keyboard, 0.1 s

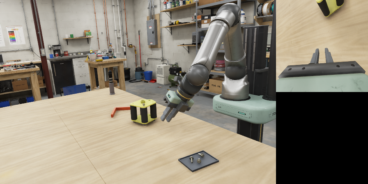R 94 322 804, -52 82 26, 82 38 43, 19. Base. Camera 426, -2 24 97, 100 7 0

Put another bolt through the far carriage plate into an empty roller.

> d9 f7 s20 k4 e4 l3
